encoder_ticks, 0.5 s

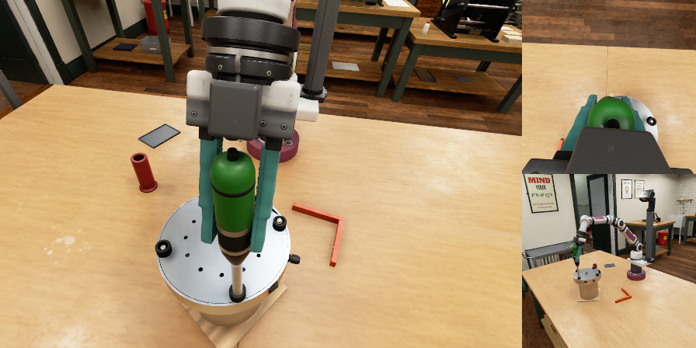R joints 0 36 51 -25 83 -20, 573 -2 338, 39 -2 -92, -5 -100 -1, 35. Camera 715 33 552, -72 -6 -69, -13 99 5
2045,2456,2629,1763,2992,1818,35

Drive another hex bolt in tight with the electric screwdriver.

2044,2457,2637,1766,2979,1824,25
